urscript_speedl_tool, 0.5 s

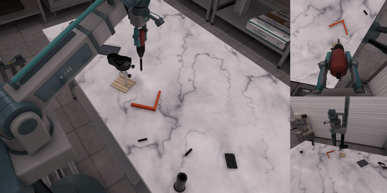R -21 598 824, 0 100 0, -56 0 -83, 37. Base. Camera 972, 0 76 65, 100 0 0

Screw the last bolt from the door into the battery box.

speedl(in_tool([-0.217, -0.031, -0.022, 0.01, 0.01, -0.38]), a=5)
rq_move(252)
set_base([0.000, 0.000, 0.000])
